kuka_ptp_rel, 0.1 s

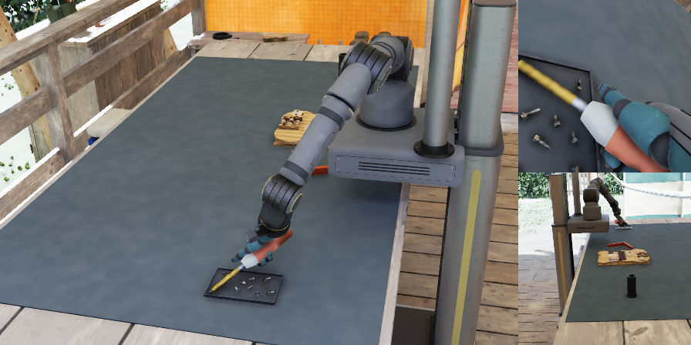R joints -87 71 -25 68 5 54 116, 264 445 11, -18 18 -97, 70 -66 -26, 0, tips 57 79 66, 17 26 69, 4 20 57. Torso joints 589. Base. Camera -47 1533 831, 25 -85 -46, -97 -26 -4

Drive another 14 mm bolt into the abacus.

PTP_REL {A1 -0.76, A2 1.21, A3 -0.75, A4 -1.60, A5 -1.29, A6 1.77, A7 -0.09}
